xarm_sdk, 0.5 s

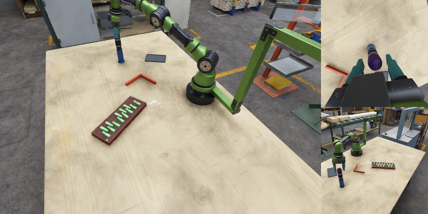R 318 -527 964, 10 -16 -98, -33 -94 12, 62. Camera 520 583 1430, -29 -63 -72, -91 41 1
arm.set_servo_cartesian([318.4, -527.4, 964.1, 173.0, -8.3, -18.4])
arm.set_gripper_position(560)

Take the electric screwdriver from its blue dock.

arm.set_servo_cartesian([319.1, -528.8, 912.9, 176.3, -4.6, -18.8])
